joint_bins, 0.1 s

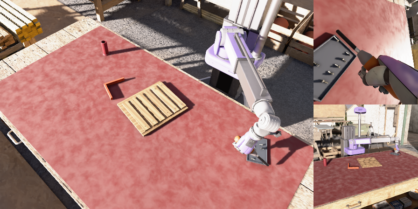R joints -38 100 304 -21 -97 11, 679 426 49, -34 -46 -82, 86 19 -47, 0, tips 37 65 102, 19 31 74, 5 29 74, -8 26 69, -20 27 69. Torso joints 400. Base. Camera 1391 502 1092, -48 -41 -77, -64 77 0

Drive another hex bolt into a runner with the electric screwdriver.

131 127 127 135 122 130 0 128 128 128 128 128 128 128 128 128 128 128 128 128 128 128 128 128 128 128
